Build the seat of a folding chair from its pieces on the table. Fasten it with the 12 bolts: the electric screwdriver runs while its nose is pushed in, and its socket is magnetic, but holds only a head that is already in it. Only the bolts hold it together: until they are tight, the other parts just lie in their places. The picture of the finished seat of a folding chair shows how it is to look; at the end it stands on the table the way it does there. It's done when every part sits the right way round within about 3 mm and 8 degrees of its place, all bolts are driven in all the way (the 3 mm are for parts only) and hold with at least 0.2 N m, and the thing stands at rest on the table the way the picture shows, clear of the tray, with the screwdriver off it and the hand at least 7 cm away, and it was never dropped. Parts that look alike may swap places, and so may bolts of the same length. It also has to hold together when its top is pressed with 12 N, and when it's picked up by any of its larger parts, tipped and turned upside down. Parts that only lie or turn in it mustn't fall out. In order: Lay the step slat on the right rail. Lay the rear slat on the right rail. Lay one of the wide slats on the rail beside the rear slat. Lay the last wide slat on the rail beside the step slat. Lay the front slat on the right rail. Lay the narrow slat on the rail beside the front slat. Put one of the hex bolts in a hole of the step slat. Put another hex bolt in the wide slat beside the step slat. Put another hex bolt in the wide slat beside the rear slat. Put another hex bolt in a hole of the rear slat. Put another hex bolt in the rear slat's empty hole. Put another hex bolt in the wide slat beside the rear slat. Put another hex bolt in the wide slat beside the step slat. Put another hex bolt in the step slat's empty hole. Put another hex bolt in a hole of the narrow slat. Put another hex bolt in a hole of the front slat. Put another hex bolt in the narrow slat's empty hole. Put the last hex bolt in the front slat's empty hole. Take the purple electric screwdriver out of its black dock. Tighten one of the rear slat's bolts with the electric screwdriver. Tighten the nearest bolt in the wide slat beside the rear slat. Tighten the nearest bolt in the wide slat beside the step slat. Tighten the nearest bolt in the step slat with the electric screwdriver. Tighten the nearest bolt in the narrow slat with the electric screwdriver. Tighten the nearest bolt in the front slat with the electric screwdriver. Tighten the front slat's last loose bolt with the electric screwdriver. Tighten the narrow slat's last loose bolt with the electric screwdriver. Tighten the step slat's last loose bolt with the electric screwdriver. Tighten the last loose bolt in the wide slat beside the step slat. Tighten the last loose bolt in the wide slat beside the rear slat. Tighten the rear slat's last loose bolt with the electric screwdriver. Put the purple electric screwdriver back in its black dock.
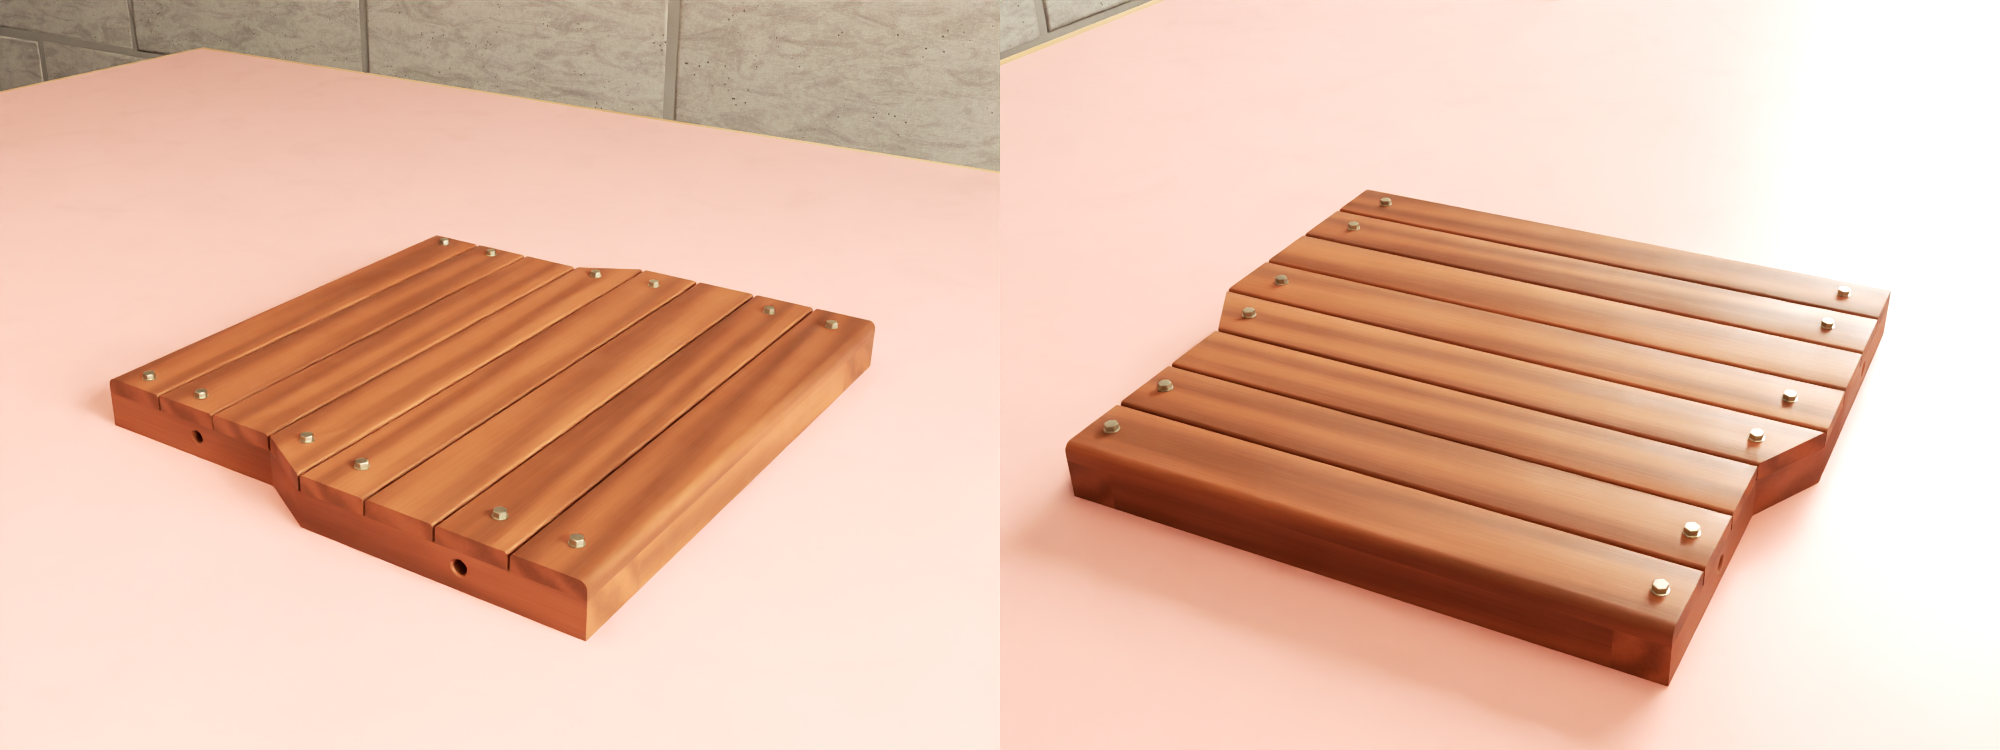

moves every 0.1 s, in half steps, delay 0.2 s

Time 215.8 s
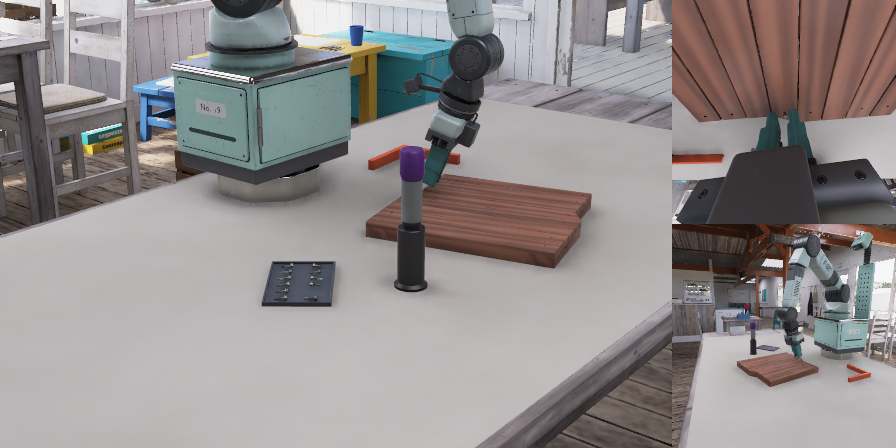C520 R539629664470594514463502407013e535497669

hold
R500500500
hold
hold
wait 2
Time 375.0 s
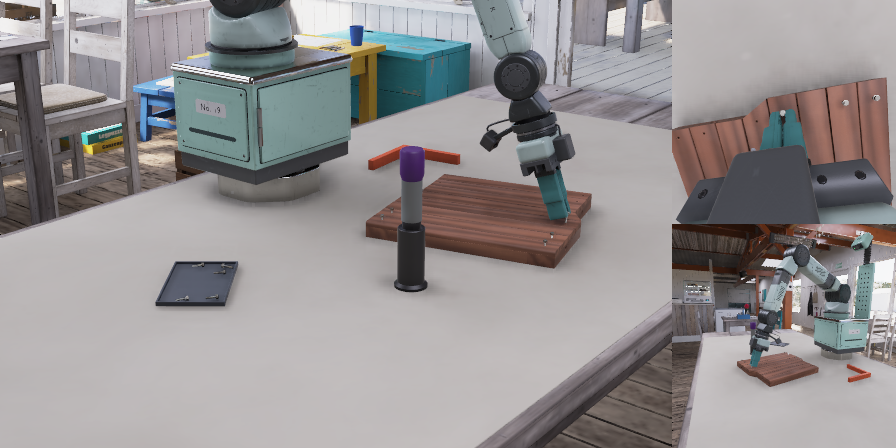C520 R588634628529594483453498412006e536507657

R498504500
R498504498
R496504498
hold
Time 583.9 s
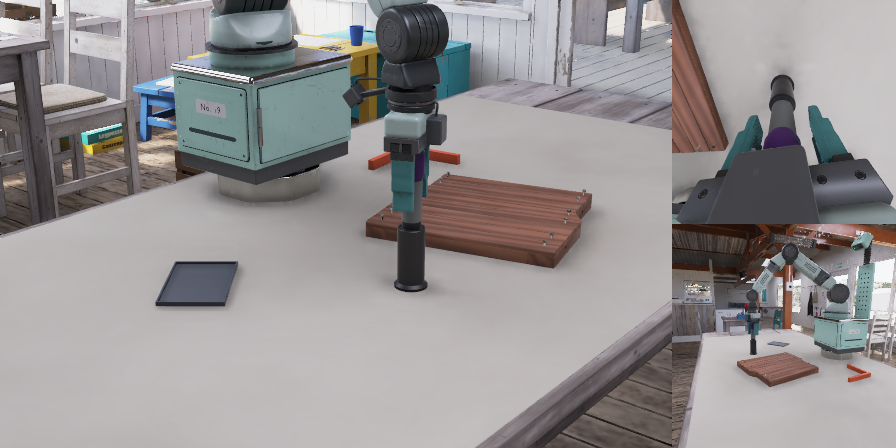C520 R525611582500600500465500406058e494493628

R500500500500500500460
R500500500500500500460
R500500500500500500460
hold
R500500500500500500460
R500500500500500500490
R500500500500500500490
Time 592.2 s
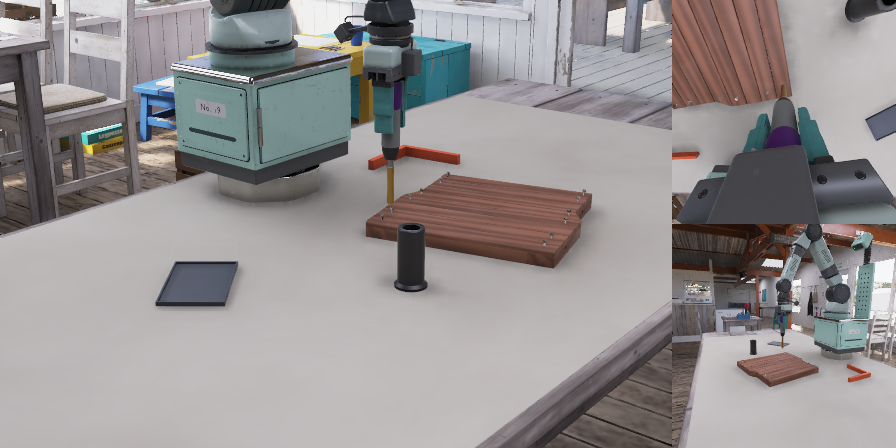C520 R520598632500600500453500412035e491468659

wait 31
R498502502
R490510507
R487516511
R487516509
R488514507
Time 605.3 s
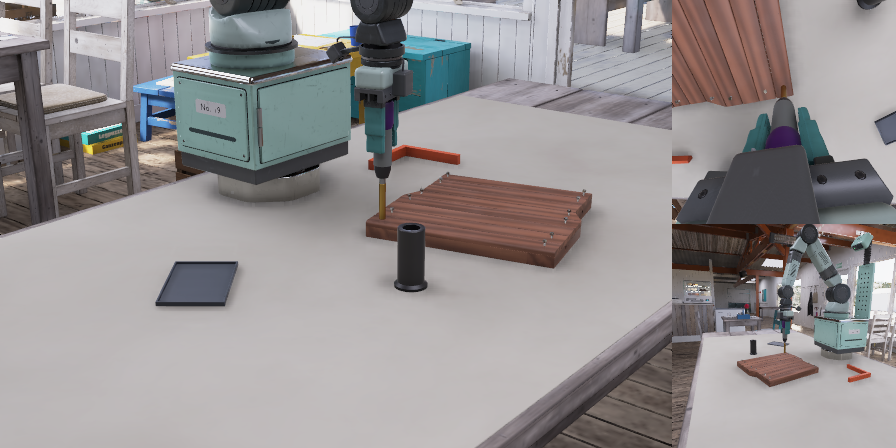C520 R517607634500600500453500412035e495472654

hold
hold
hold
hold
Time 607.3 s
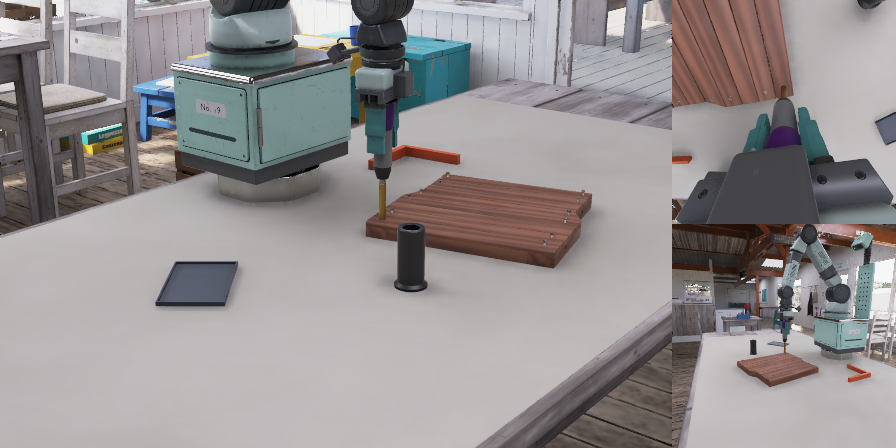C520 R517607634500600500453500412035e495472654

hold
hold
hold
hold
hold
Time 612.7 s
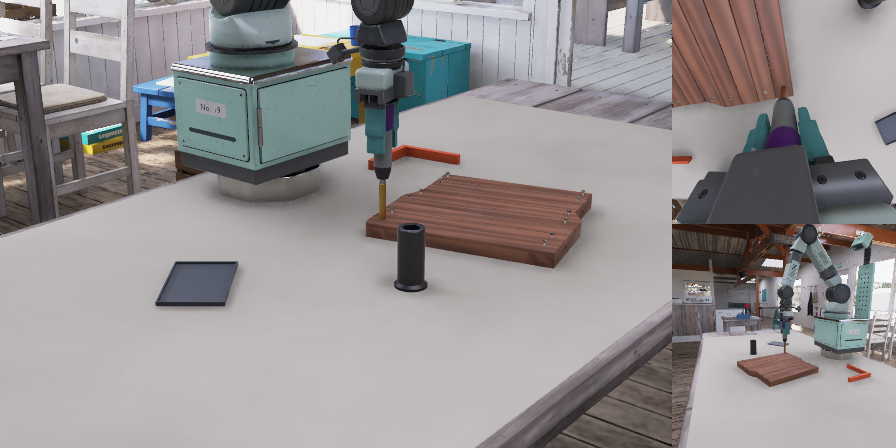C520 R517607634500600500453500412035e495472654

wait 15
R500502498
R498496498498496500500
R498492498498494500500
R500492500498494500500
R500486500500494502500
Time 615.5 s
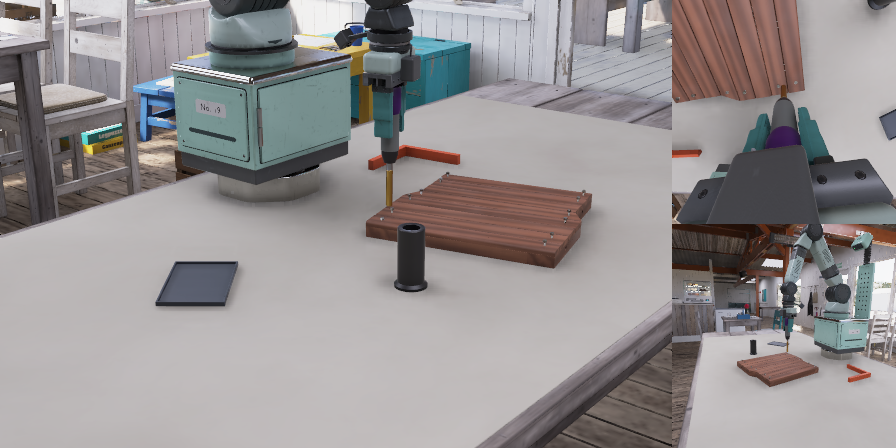C520 R521602641500600500454500411035e495469660

hold
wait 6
R500500500
hold
hold
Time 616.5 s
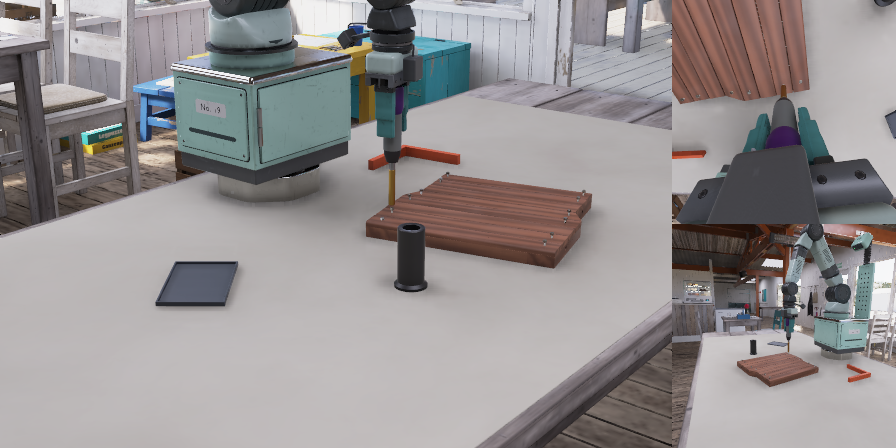C520 R522603642500600500453500412035e496469661

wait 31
R500502500
R500504500
R500506500
R500506500
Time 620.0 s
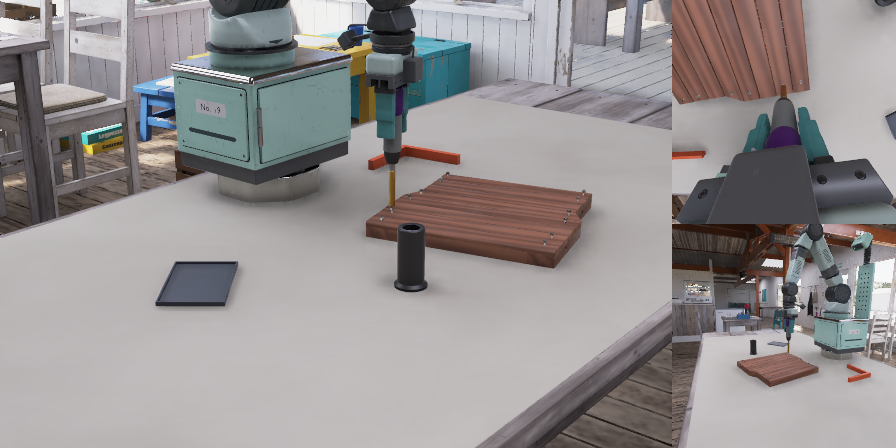C520 R522603642500600500453500412035e496469661

R500506500
R500508500
hold
hold
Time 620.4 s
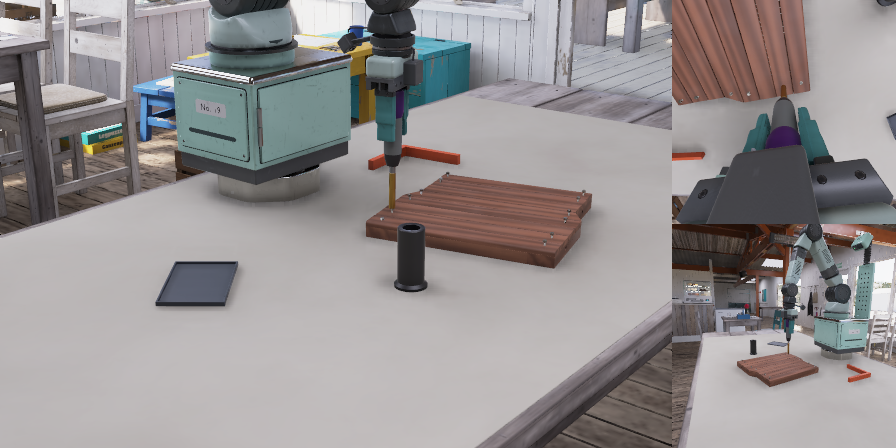C520 R522604642500600500453500412035e497470660

hold
hold
hold
R498506500
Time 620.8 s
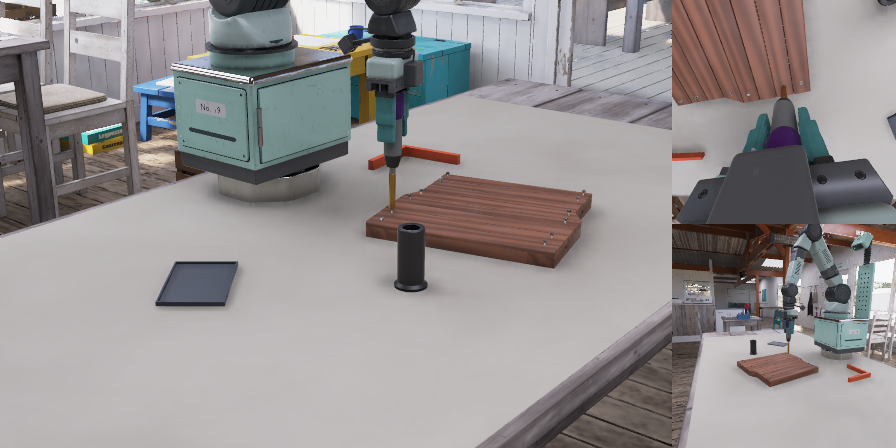C520 R522605642500600500453500412035e498470660

hold
R500504500
hold
R500504500
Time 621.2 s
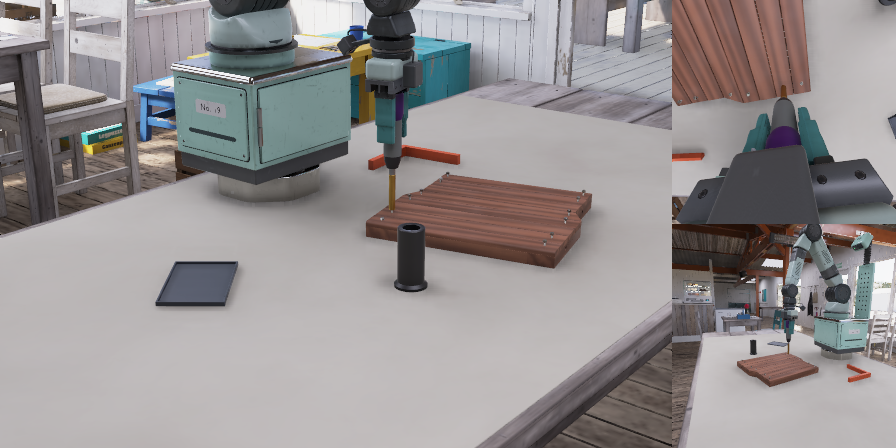C520 R522605642500600500453500412035e498470660

hold
R500506500
hold
hold
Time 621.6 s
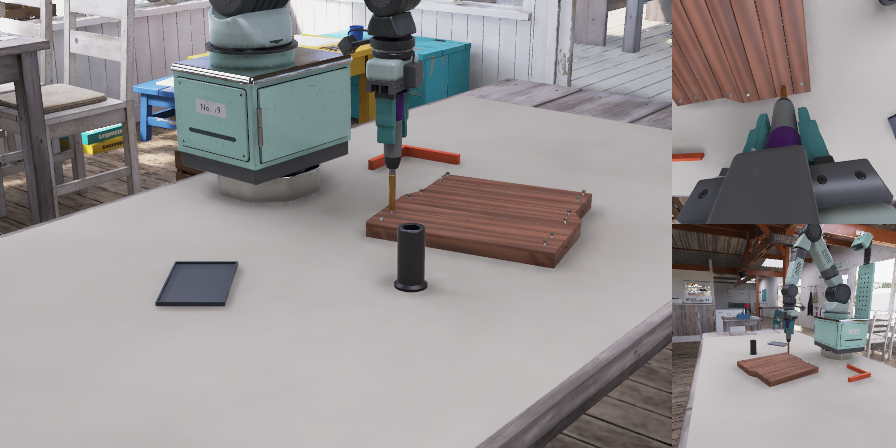C520 R522605642500600500453500412035e498470660

hold
hold
hold
hold
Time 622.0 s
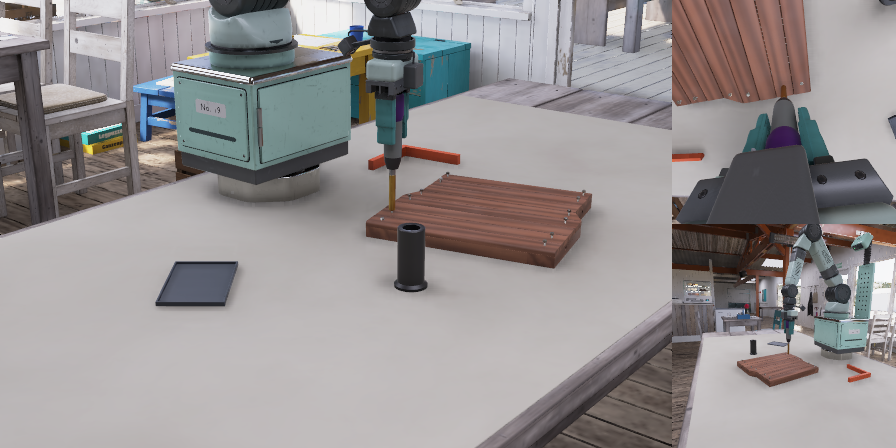C520 R522605642500600500453500412035e498471660

hold
R498506500
hold
hold
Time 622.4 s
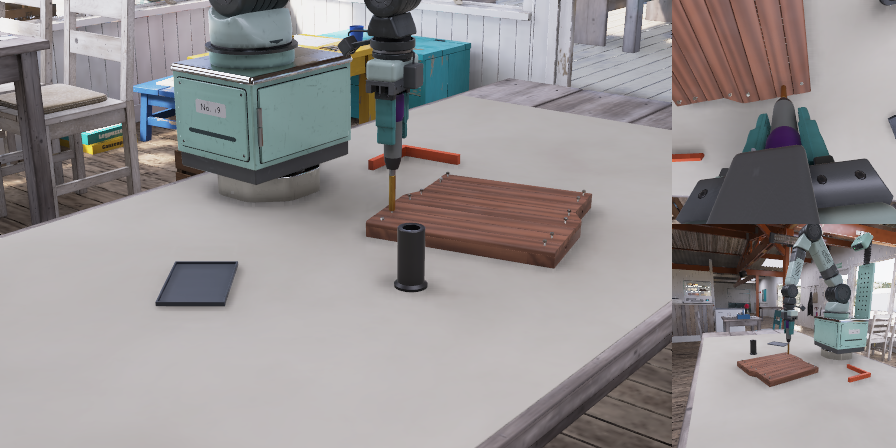C520 R522605642500600500453500412035e498471660

R500504500
hold
hold
R500506500
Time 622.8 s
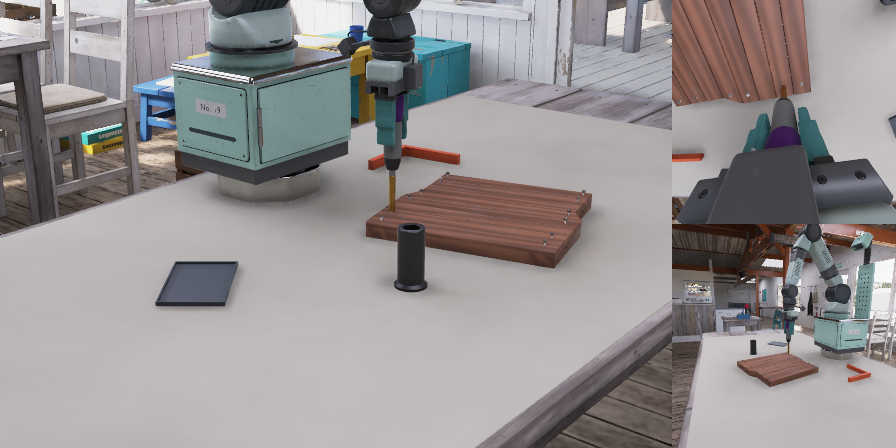C520 R522606642500600500453500412035e498471659

hold
hold
hold
hold
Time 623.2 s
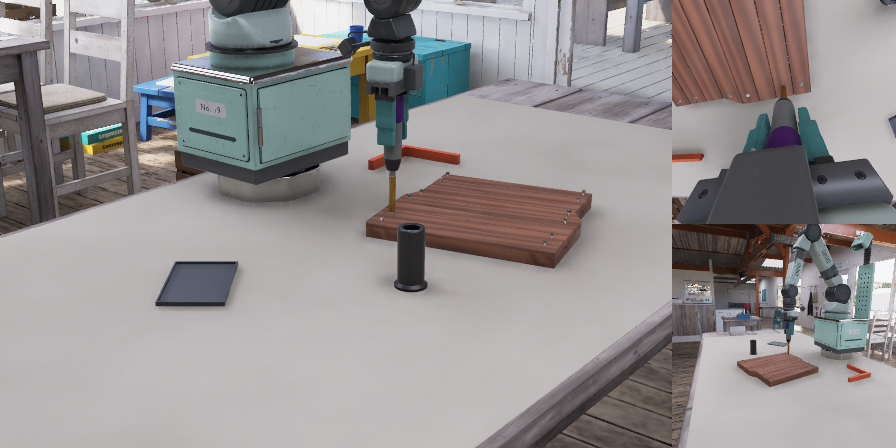C520 R522606642500600500453500412035e499471659

R498506500
hold
hold
hold
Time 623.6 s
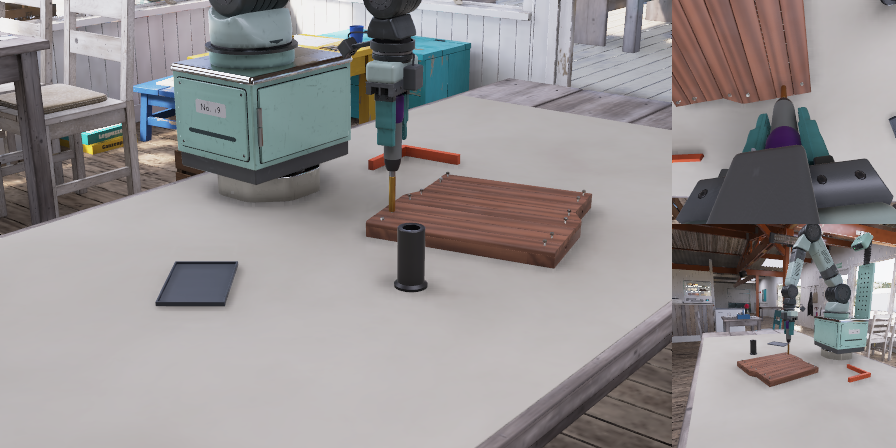C520 R522606642500600500453500412035e499471659

hold
R500506500
hold
hold
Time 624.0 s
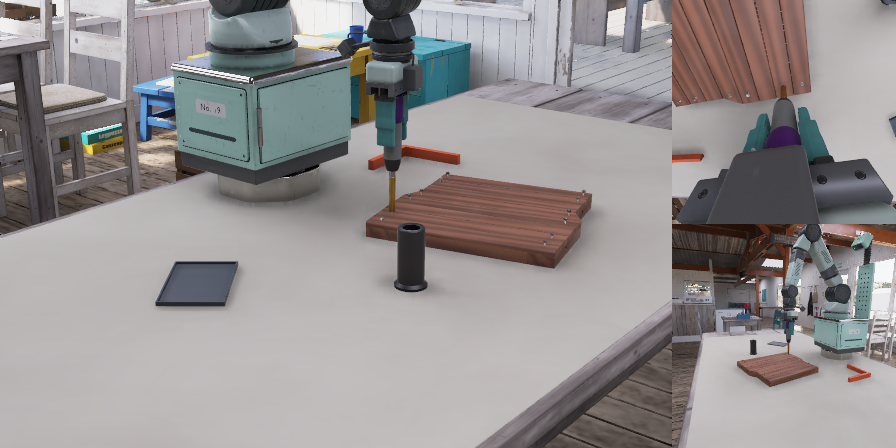C520 R522606642500600500453500412035e499471659

hold
hold
hold
R500506500
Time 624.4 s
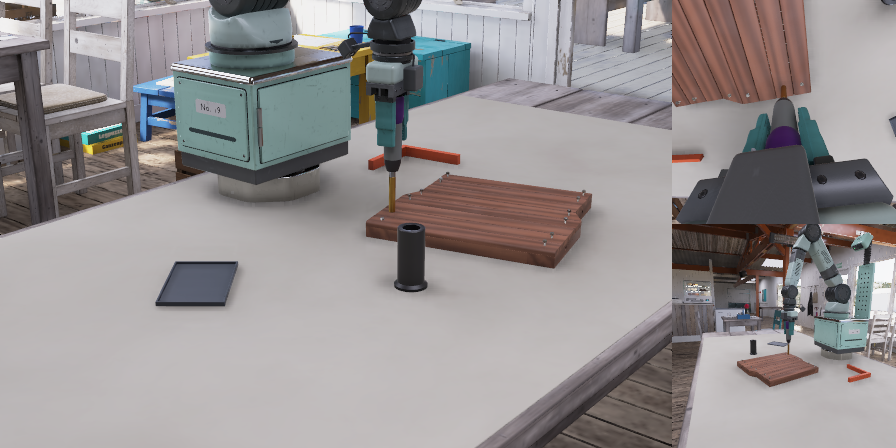C520 R522606642500600500453500412035e499471659

hold
hold
hold
hold
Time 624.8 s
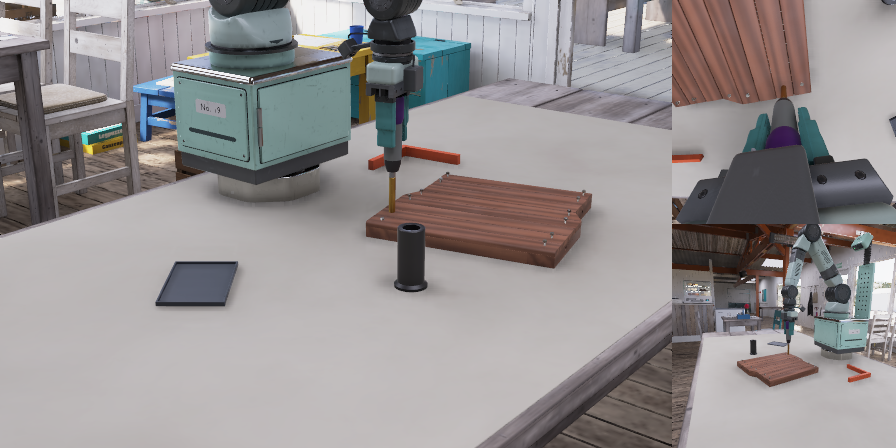C520 R522607642500600500453500412035e499471659

R498506500
hold
hold
hold
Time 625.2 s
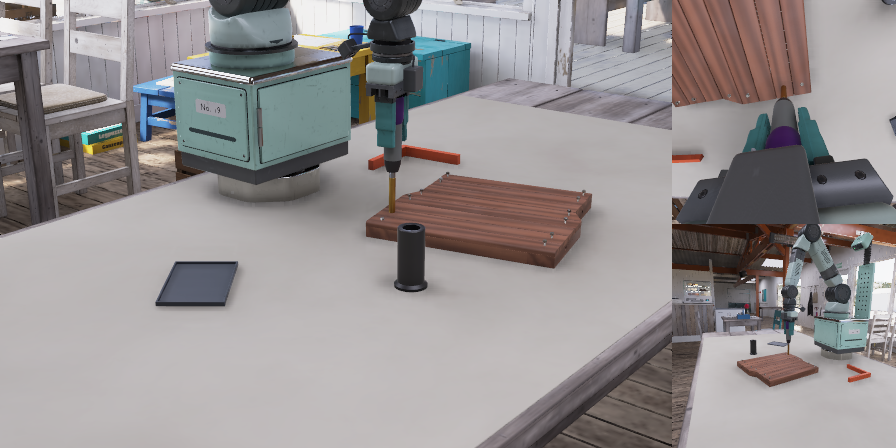C520 R522607642500600500453500412035e499471659

hold
R500506500
hold
hold
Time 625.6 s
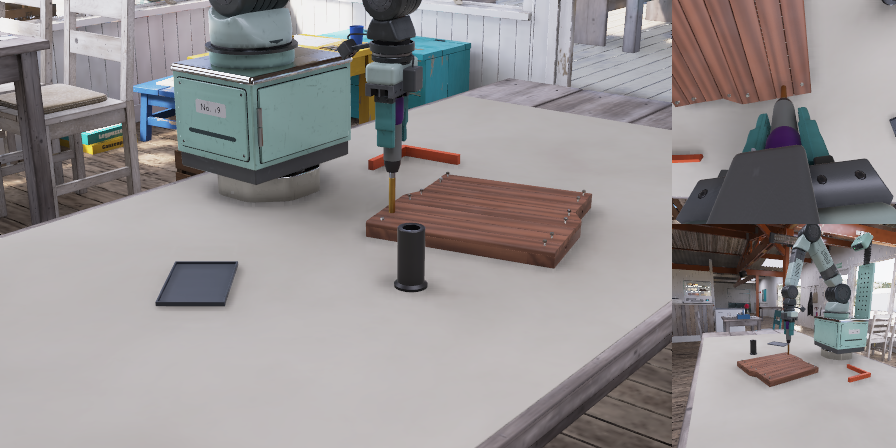C520 R522607642500600500453500412035e499471659

hold
hold
hold
hold
hold
R500506500
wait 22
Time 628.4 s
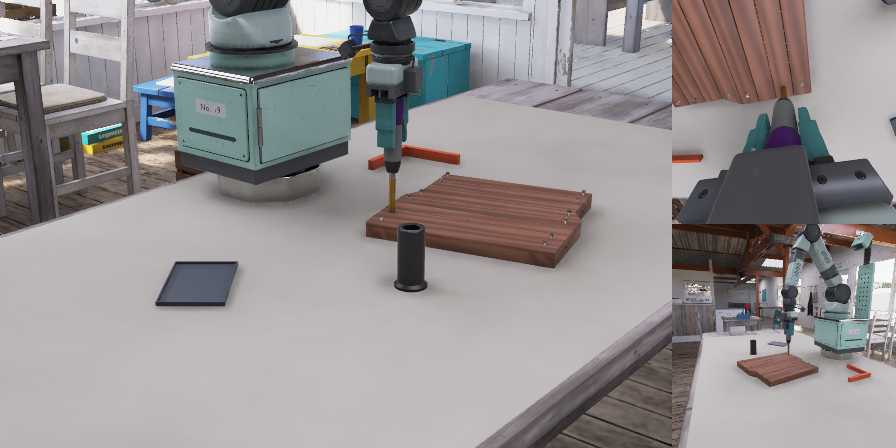C520 R522607642500600500453500412035e499472659

hold
hold
hold
hold
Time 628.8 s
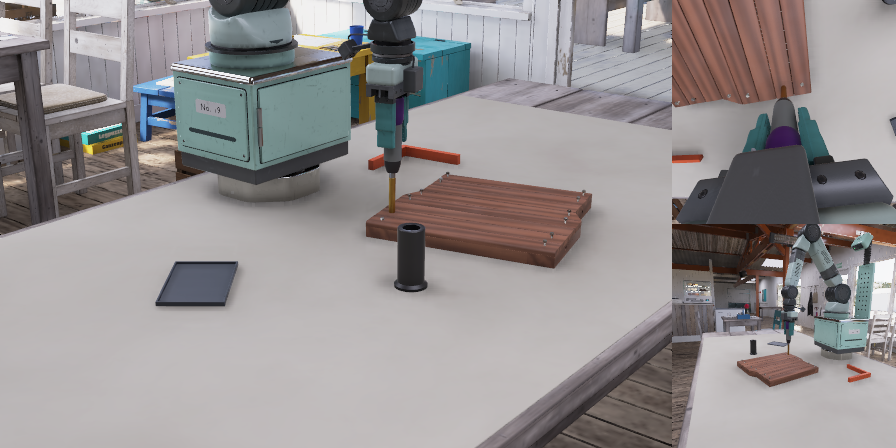C520 R522607642500600500453500412035e499472659

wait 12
R500504500
R500498500500498500500
R500492500500494500500
R498490500498492500500
R500488500498494500500
R500480498
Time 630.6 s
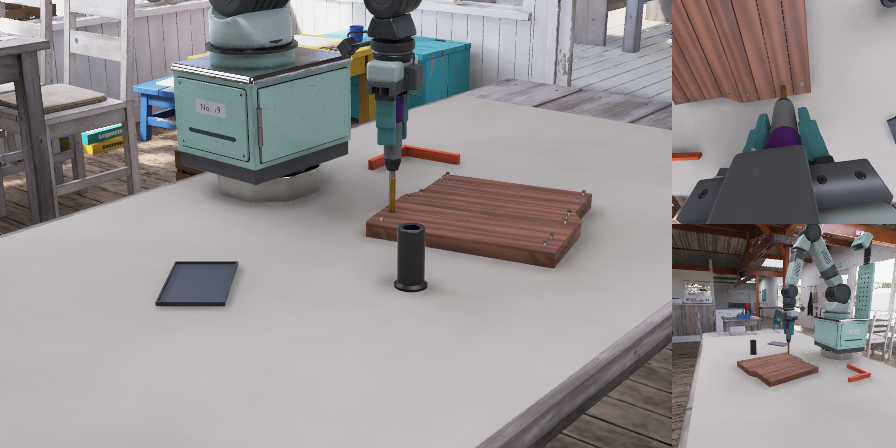C520 R522606642500600500456500410035e498471659

R502480502
R509486515
R518490533500502500500
R528494550500504500500
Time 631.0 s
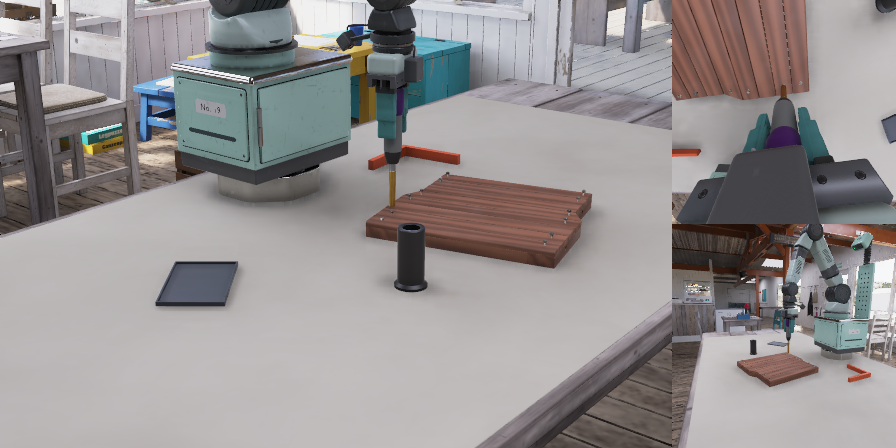C520 R522603642500600499457499410035e497469661

R530498558502506500500
R530500556502506500500
R525500546
R516500529500502500500
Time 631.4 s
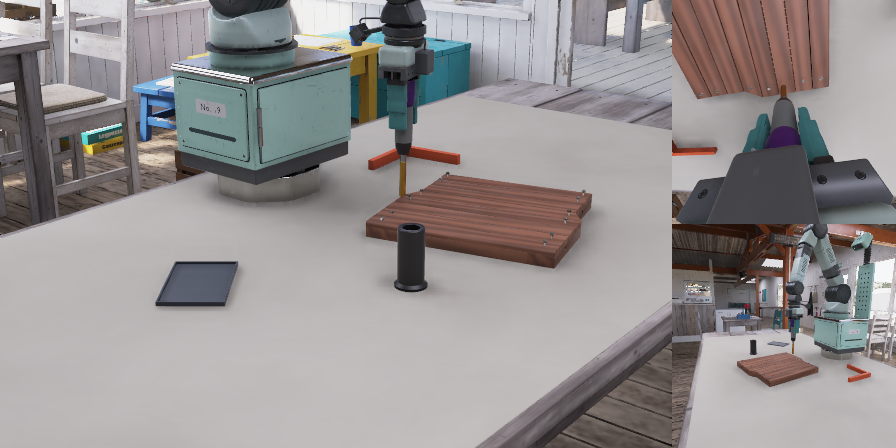C520 R528602653500600500454500411035e500468667

R507502512
hold
hold
hold
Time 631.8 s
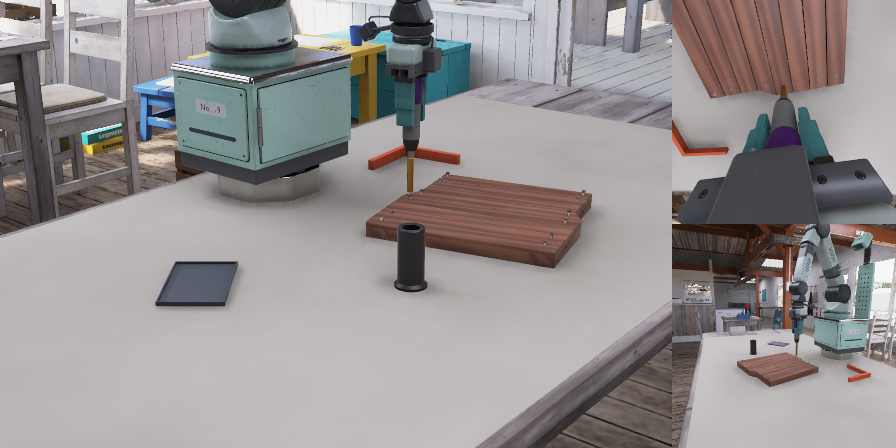C520 R530602658500600500453500412035e503468671

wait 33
R500500500
R500504500
R498506500
R498506500
R500506500
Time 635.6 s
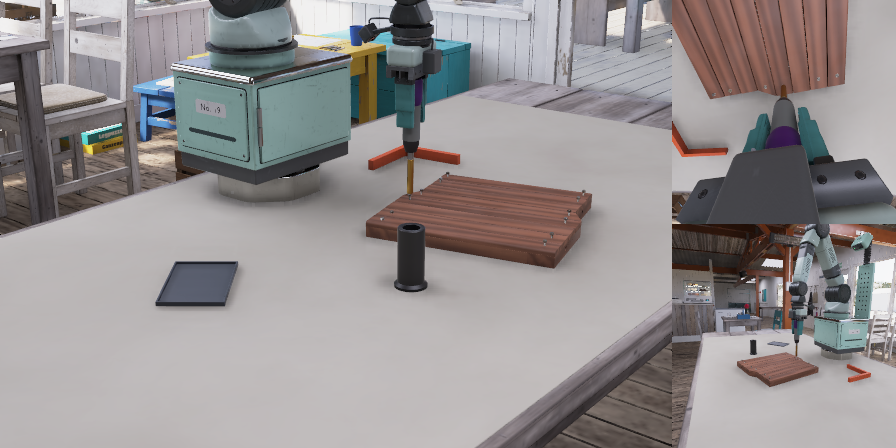C520 R530603658500600500453500412035e503469671

R502508500
hold
R500504498
hold
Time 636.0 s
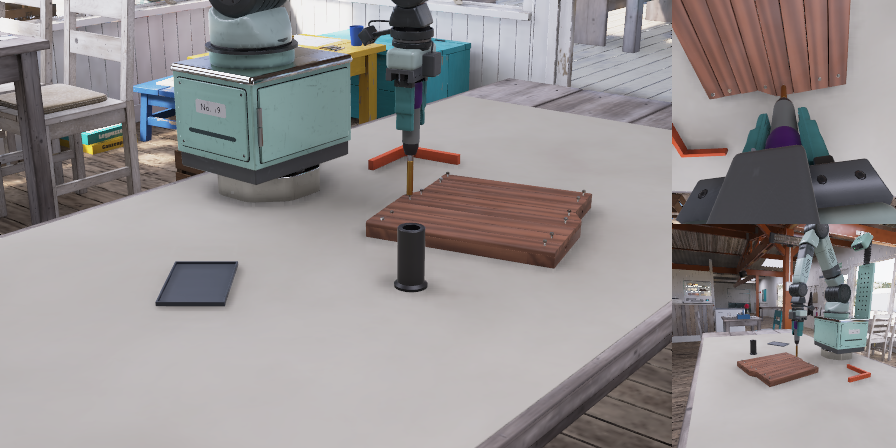C520 R530604658499600501453500412035e504469670

hold
R498504500
R500506500
hold
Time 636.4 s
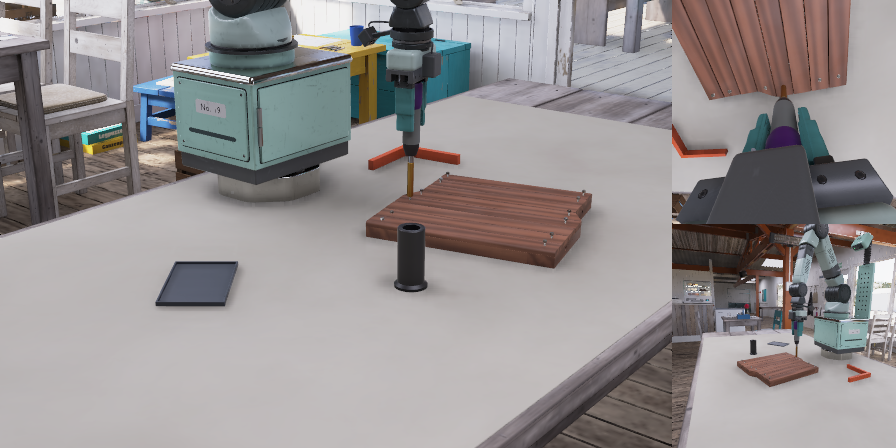C520 R530605658500600501453500412035e504470670

hold
R498504498
hold
R498506500
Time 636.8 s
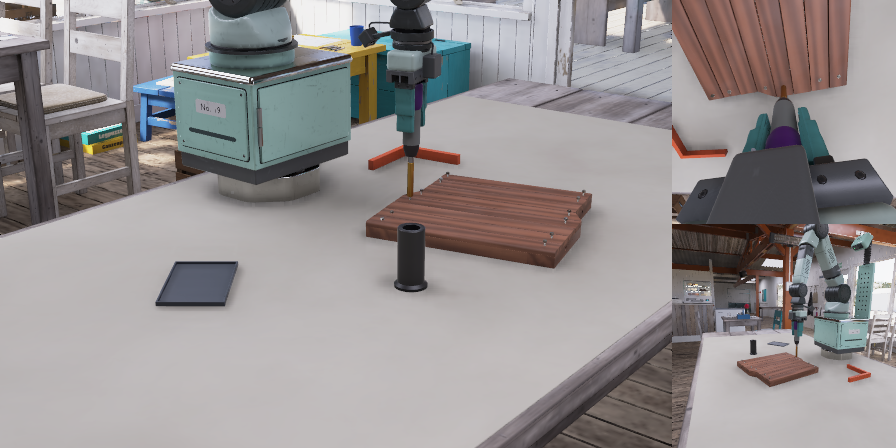C520 R531605658500600500453500412035e505470670

hold
hold
hold
hold
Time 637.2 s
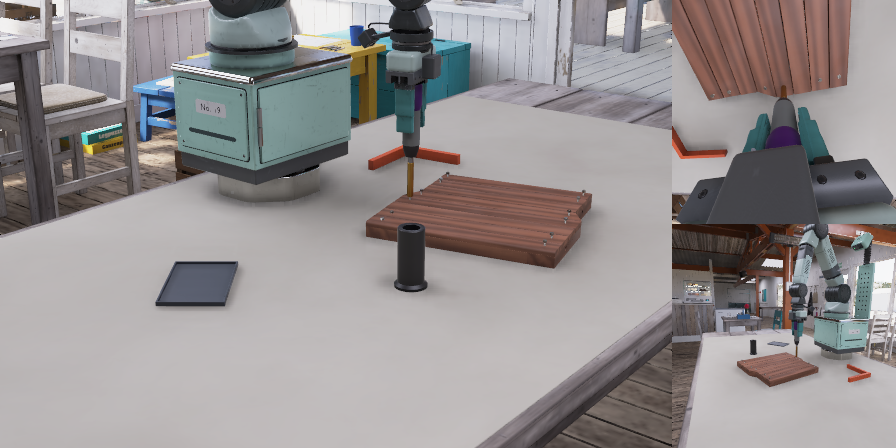C520 R530605658500600500453500412035e505470670

hold
hold
hold
hold
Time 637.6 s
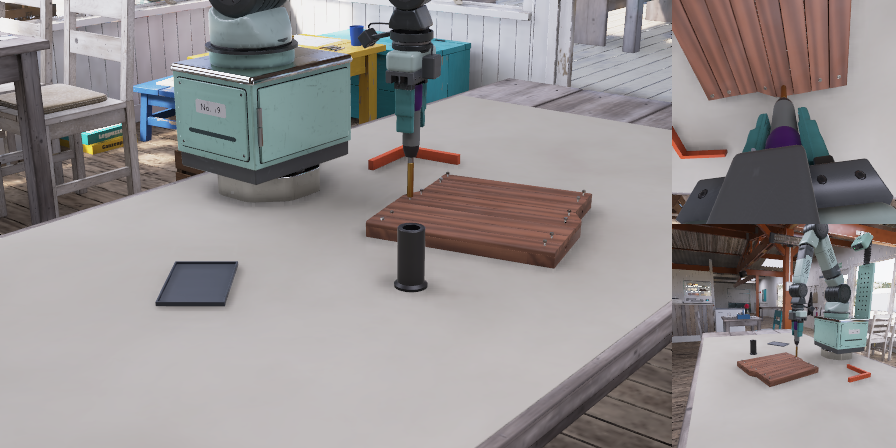C520 R530605658500600500453500412035e505470670

R500506498
hold
hold
R498504500
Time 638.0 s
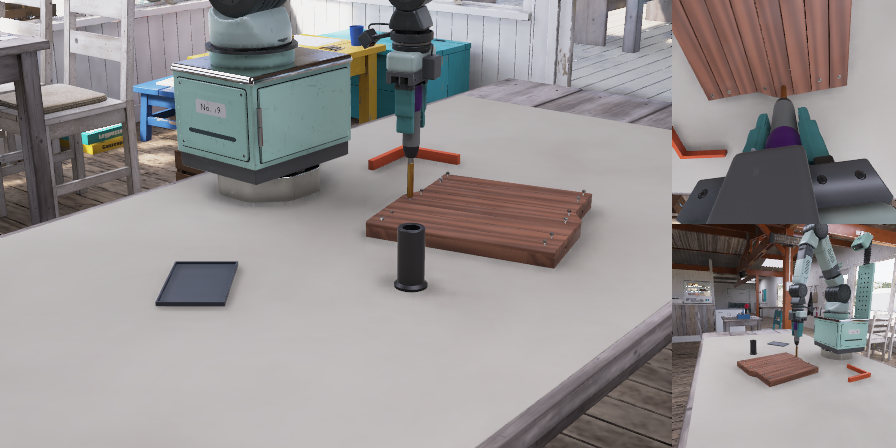C520 R531606658500600501453500412035e505470669

hold
hold
R500506500
hold
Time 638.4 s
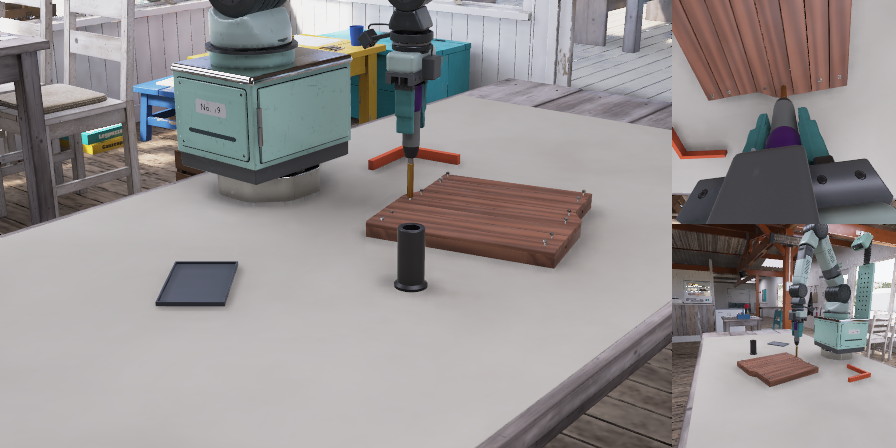C520 R530606658500600500453500412035e505470669

hold
R498504498
hold
hold
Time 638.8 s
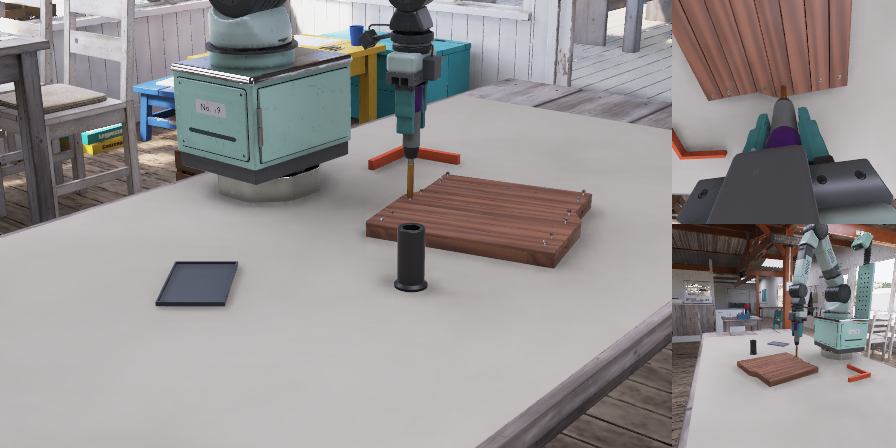C520 R531606658500600500453500412035e505470670

R500506500
hold
hold
hold
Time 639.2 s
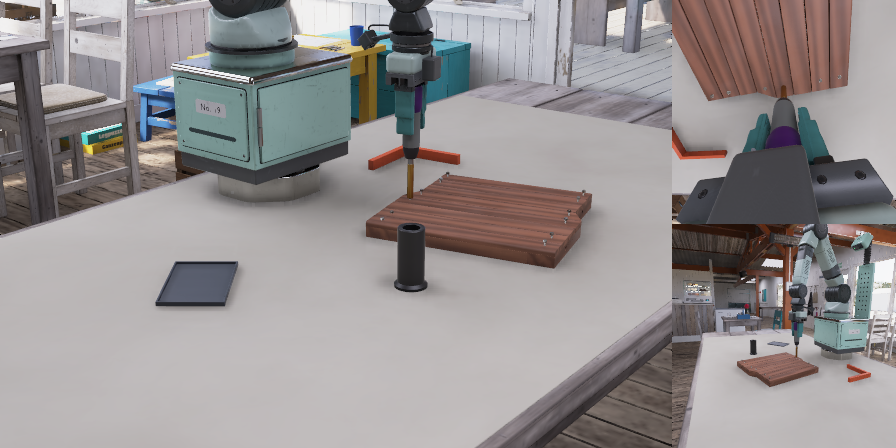C520 R530606658500600500453500412035e505470669

hold
hold
R498506498
hold
